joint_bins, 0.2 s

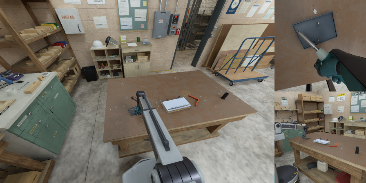R joints -1 78 147 7 -106 46, 548 66 66, -73 50 -45, 20 -48 -85, 0, tips 35 65 102, 19 32 73, 5 28 74, -9 26 68, -20 27 68. Torso joints 645. Base. Camera 37 156 872, 73 -13 -67, -18 -98 0

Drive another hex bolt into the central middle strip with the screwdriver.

129 129 128 125 127 125 0 129 128 128 128 128 128 128 128 128 129 127 127 128 128 128 128 128 128 128
